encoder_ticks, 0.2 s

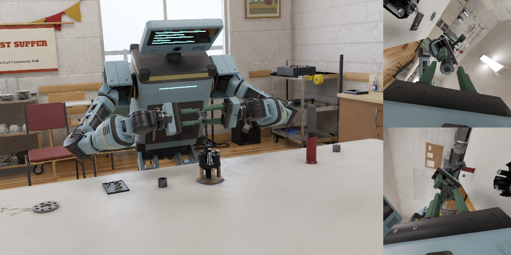R joints 72 37 -43 110 -58 44 9, 478 -20 992, 0 100 0, 41 0 -91, 31. L joints 81 42 -55 110 -46 36 -129, 479 15 993, 1 -100 0, 44 0 90, 50. Torso joints 353. Base. Camera 1865 -479 1247, -94 29 -20, 31 95 -5
2873,2470,1560,3303,1394,2551,2146,31,2969,2526,1424,3303,1524,2461,583,50,353,0,0,2048

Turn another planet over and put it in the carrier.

2890,2476,1555,3288,1392,2579,2141,22,2945,2567,1454,3311,1553,2494,561,50,354,0,0,2048
